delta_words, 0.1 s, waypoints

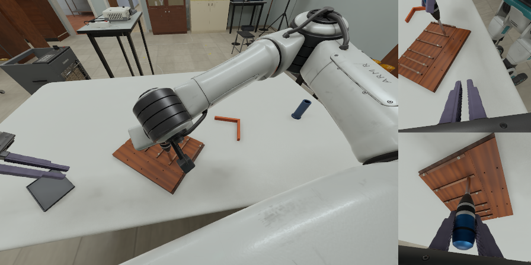R -117 342 265, -26 83 50, -89 0 -46, 37. L -401 371 159, 64 77 10, 6 8 -99, 12. Base. Head -20 50. Camera 504, 0 77 64, 100 0 0

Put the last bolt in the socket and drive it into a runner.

R down 5 tipaway 0 close 10 L right 0 tipaway 0 close 1 B500500500 E501501
